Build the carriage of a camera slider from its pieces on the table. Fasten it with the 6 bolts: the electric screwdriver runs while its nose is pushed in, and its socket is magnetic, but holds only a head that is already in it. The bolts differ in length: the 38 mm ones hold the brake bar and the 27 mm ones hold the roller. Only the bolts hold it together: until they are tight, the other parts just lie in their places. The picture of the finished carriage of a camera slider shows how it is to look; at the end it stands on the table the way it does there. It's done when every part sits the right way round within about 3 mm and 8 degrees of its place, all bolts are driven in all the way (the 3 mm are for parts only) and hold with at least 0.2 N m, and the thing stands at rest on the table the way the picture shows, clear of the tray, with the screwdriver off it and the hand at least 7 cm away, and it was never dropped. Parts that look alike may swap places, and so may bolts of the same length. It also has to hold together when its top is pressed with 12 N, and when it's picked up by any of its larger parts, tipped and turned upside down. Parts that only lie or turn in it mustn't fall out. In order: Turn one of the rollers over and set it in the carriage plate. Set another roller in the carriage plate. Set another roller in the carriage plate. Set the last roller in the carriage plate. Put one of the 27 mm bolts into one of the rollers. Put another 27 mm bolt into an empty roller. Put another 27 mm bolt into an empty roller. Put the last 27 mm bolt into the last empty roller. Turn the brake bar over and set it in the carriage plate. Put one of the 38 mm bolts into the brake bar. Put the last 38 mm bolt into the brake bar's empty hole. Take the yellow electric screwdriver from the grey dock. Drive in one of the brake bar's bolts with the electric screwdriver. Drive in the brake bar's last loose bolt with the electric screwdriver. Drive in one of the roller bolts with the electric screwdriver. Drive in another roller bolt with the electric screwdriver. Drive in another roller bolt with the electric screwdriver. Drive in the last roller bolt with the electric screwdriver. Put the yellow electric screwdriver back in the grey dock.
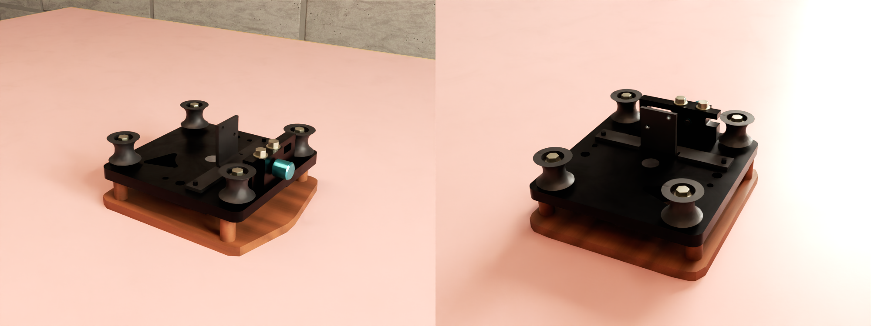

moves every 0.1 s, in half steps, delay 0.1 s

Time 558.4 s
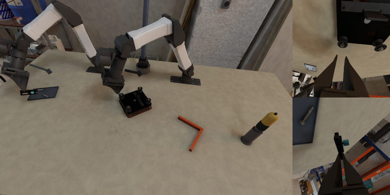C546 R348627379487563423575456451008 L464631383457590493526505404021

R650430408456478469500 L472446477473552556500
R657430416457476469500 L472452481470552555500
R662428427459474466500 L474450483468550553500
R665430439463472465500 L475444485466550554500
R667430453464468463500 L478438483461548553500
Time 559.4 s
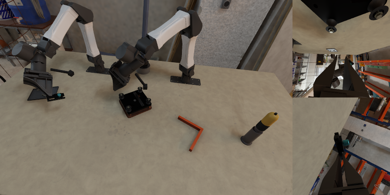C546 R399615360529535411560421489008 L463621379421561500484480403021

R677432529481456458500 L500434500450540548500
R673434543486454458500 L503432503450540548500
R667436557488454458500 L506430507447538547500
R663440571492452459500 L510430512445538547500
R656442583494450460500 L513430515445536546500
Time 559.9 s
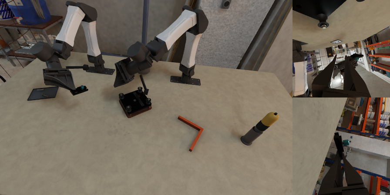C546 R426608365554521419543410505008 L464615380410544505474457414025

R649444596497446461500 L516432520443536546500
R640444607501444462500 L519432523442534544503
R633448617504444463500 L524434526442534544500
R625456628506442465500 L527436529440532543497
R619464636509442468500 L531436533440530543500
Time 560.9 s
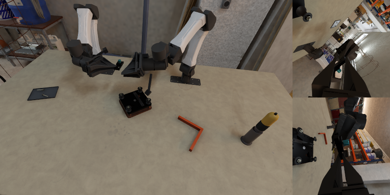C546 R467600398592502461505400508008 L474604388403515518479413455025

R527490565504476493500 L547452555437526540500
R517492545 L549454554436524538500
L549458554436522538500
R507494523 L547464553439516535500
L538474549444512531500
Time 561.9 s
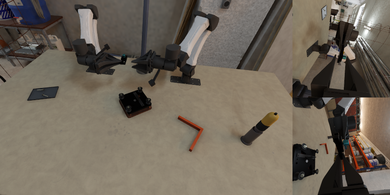C546 R471599406596499471501400505008 L483598401405500531501400502027

hold
hold
hold
hold
L493480496
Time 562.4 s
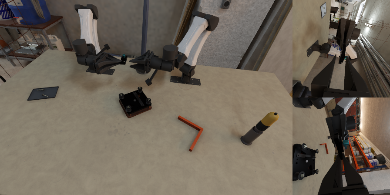C546 R471599406596499471501400505008 L481599403405500532501400504027

hold
hold
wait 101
L488484495
L477482494492498507500
L467480493
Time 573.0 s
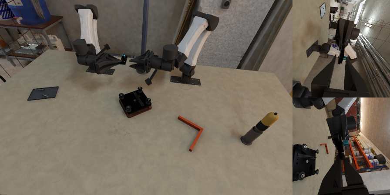C546 R471599406596499472501400505008 L481599403405500532502400504027

L457478494
L455478495
L457476496492498507500
L466480498493500506500
L474482497
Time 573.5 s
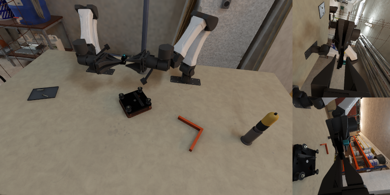C546 R471599406596499472501400505008 L475598403406500533502400505027

hold
L488484495
hold
hold
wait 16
L493486496495498504473
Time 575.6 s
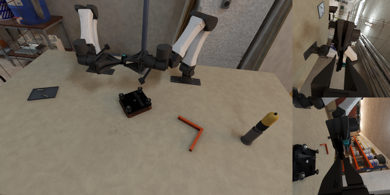C546 R471599406596499472501400505008 L473598403406499533502400505027

hold
hold
L493484496
hold
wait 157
R503498512498496499520
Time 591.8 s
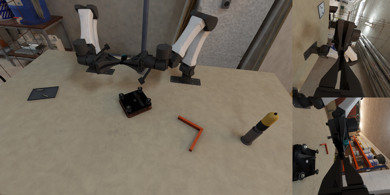C546 R471599406596499472501400505008 L473598403406500533502400505008

hold
hold
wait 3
R497502511 L499490496499498502500
R481506512501496502500 L515508494511496495500
R459512502503500503500 L528520488523494487500
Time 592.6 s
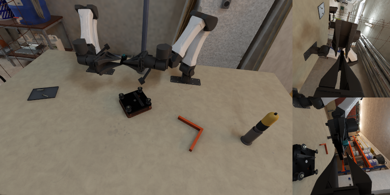C546 R471598406596499472500400506028 L473598403405500533502400505008

R431512464506514505500 L526516476534488482500
R411510424510530505503 L519512473542486479500
R406508394514542506500 L508514479549486475500
R408506371515550510494 L497520484555486473500
R407510361518554511500 L493518483557484473500
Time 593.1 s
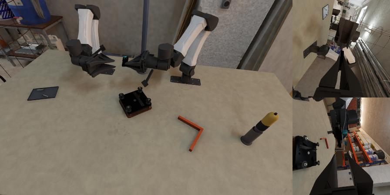C546 R461600400593501462503400503031 L476600401404502529495400493008

R402520360521558515495 L492512481557480473500
R392534361524560518500 L494510481557478473500
R381544366527560519500 L497510484557478473500
R372550377529560521500 L502512485557476473500
R365552388532558522500 L505514488557476473500
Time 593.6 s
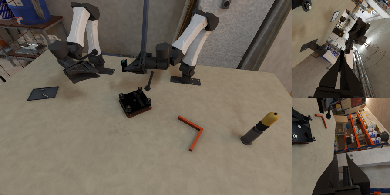C546 R446601379578510438508401494024 L475605398403510523482408464008

R360556401532556524503 L505514490557476473500
R357558413535556525497 L507514494557474475500
R351566427537554527500 L507512496557474475500
R349572440541552527500 L510510497555472475500
R345580456546550528500 L512508499555472475500
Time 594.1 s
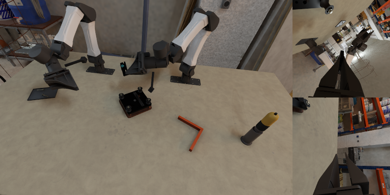C546 R425607362555527421515404478021 L476610396403519515475426438008

R343584471548546528500 L514506498555470475500
R342588488552544526500 L517504501553470476500
R341588505554540526497 L520504504553468476500
R340588522558538527507 L523504508553468476500
R340588539559536524500 L526502509553466476500
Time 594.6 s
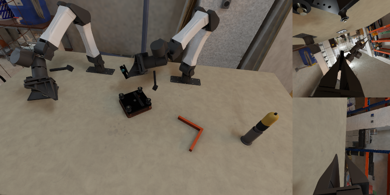C546 R401616356529549418518413455018 L478614396405529509477450417008

R346588556561532524500 L526502511553464476500
R353588575564528521500 L527500513551464476500
R358588590568524519500 L527498515551462476500
R364584605570522517496 L527498515551462475500
R372576619573518514500 L525504514551462475500
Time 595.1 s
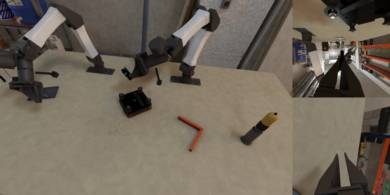C546 R375627361507571430517430431018 L482617398409541503487477404008

R380570631574514510500 L525510514550460473500
R393564646574512505500 L525514514550458473500
R404558656575508501500 L527518513550456471500
R416552667576504496500 L527518513550456471500
R425544670575502492497 L527516513550454471500
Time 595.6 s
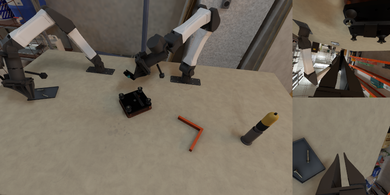C546 R354636377495590456512457410014 L486619400415552498504502400008

R430534665569500492507 L524514512548452471500
R436528652560500493500 L524512512546452472500
R444530629550500494500 L522510512544450472500
R458538604539500493500 L522508510542450473500
R479548577531498491500 L522508510542448471500
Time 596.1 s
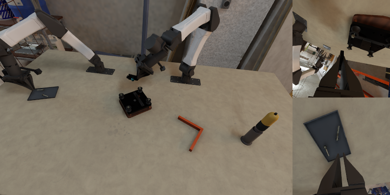C546 R340641399495599487508487401011 L490621401424565494527523407008

R497554555522498489500 L519506509540448472500
R506546536 L519506507538446472500
L519506507536446473500
L518506505536444473500
L518508505533444471500
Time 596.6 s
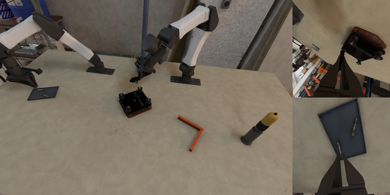C546 R338646408499600498507498400011 L493623403435576490552535422008

L515508502531442472500
L513508502529442471500
L513510500527440471500
L512510499525440472500
L511510495523438470500
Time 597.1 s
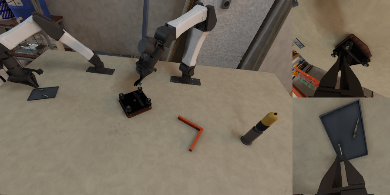C546 R339647408500600498507498400011 L495625403450586488575537445008

L513510494521438471500
L512508492519438472500
L514508492516436470500
L514508492514436471500
L516508489510436470500
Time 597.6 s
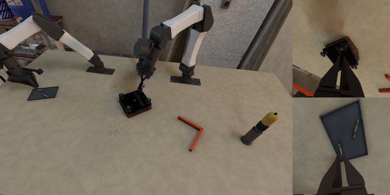C546 R339647408500600498507498400011 L497627403466593486592529474008

L516508489508436471500
L517508487506436469500
L517508487504436470500
L516508485500436471500
L515508481498436471500
